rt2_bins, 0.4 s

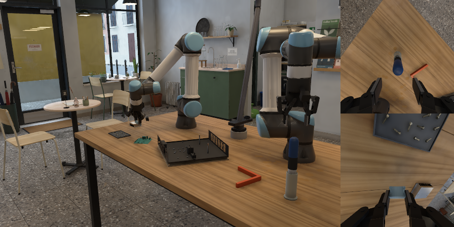R 379 -552 87, -25 -36 -90, 23 -92 31, 29. L 453 600 300, 0 0 -100, 68 -73 0, 60. Camera 1423 1109 567, -61 -76 -22, -78 63 -3

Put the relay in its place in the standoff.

0 124 201 129 127 85 113 198 128 128 128 128 128 128 76
